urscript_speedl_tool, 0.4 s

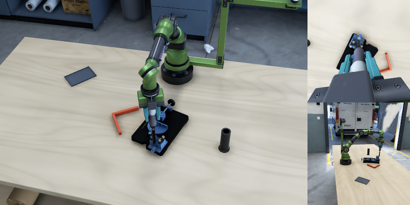R -60 1060 1006, 0 100 -3, -99 0 -12, 34. Camera 1287, -4 70 71, 100 5 0

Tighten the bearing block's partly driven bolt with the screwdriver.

speedl(in_tool([-0.066, -0.056, -0.072, -0.01, 0.02, -0.07]), a=5)
rq_move(255)
